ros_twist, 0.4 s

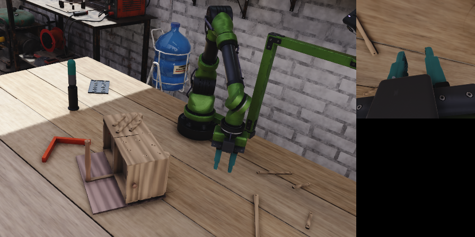R 273 283 118, 0 0 -100, 44 -90 0, 32. Camera 1016 626 708, -71 -51 -49, -63 77 12

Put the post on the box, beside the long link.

twist: {linear: {x: -0.066, y: 0.177, z: -0.087}, angular: {x: 0.01, y: -0.01, z: 0.07}}
gripper: {position: 0.032}
